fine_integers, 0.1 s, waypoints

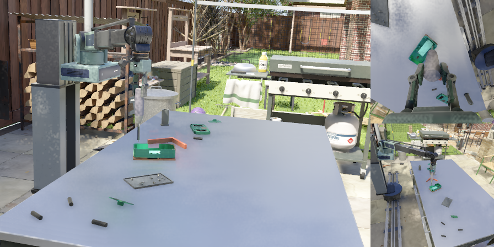R 602 -761 263, 0 -1 -100, -88 47 -1, 37. Base. Camera 1152 -2443 555, -20 95 -23, 97 22 5
60187,-76098,26268,16105,-26952,112,3722,0,0,0

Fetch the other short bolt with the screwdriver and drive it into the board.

60165,-76232,25725,16100,-26959,124,35,5,-1,0
